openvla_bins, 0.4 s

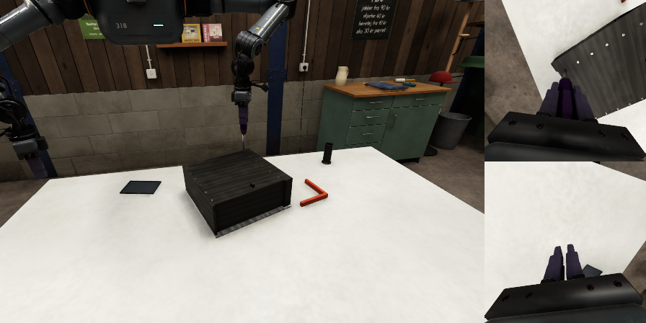R -650 38 759, 2 89 46, -59 -36 72, 11. L 6 -173 985, 2 89 46, -22 46 -86, 27. Base. Camera 581, -2 -89 -46

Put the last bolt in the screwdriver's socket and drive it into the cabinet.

128 128 128 128 128 128 29 128 129 128 128 128 128 0 128 128 128
